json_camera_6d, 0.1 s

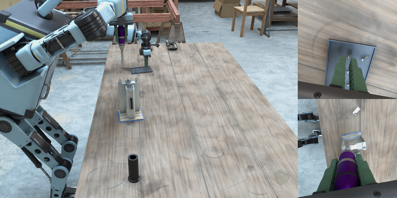R -133 -291 1422, 0 87 49, 98 -11 18, 32. L -18 -240 2055, 1 87 49, 18 48 -86, 8. Base. Camera 831, -1 -87 -49
{"right": {"position": [-0.133, -0.291, 1.422], "rotation": [-0.209, -0.481, 0.852, 0.978, -0.106, 0.181], "gripper": 0.032}, "left": {"position": [-0.018, -0.240, 2.055], "rotation": [0.984, -0.094, 0.149, 0.176, 0.476, -0.862], "gripper": 0.008}, "base": [0.000, 0.000, 0.000]}

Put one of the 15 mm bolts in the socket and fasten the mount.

{"right": {"position": [-0.133, -0.292, 1.421], "rotation": [-0.209, -0.484, 0.850, 0.978, -0.110, 0.177], "gripper": 0.000}, "left": {"position": [-0.018, -0.235, 2.055], "rotation": [0.984, -0.094, 0.149, 0.176, 0.476, -0.862], "gripper": 0.009}, "base": [0.000, 0.000, 0.000]}
